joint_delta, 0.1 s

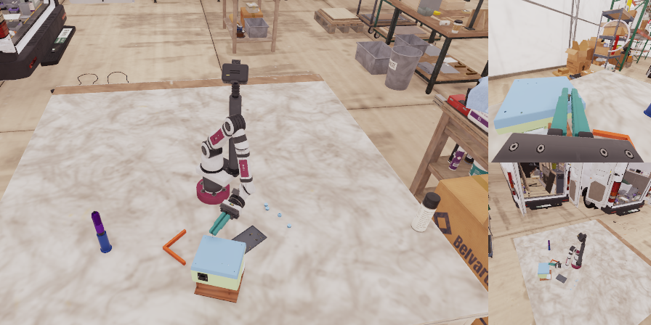R joints -69 33 132 -137 89 -41, 344 284 225, 99 4 -16, 5 -100 0, 6. Camera 1042 869 1292, -65 -43 -63, -57 82 3

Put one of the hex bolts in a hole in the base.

R500512501495505510494
